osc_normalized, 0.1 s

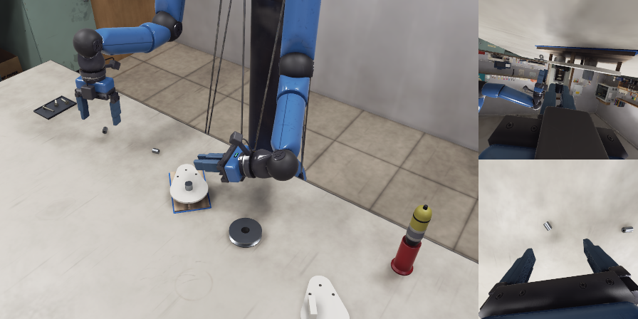R 527 -174 80, 9 4 -100, -34 94 0, 94. L 504 194 81, 25 -93 -27, 97 26 0, 13. Base. Camera 1134 788 818, -61 -46 -65, -60 80 0

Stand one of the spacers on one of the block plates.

[0.000, 0.000, 0.000, 0.000, 0.000, 0.000, -1.00, -0.003, -0.022, -0.041, -0.021, -0.019, 0.009, 1.00, 0.000, 0.000, 0.000]
